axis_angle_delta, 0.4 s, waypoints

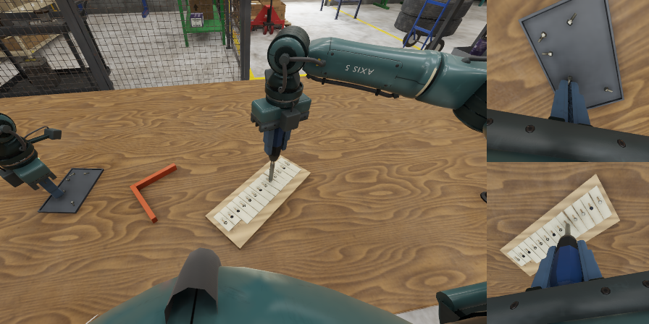R 463 -150 144, -1 0 -100, 25 -97 0, 28. L 518 416 20, 0 0 -100, -70 -72 0, 3. Base. Camera 109 -14 478, 68 -12 -72, -17 -99 0

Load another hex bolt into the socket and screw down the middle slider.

right position: 0.1 0.0 0.0; gripper: 0.0
left position: 0.0 0.1 0.0; gripper: 1.0
base: 0.0 0.0 0.0
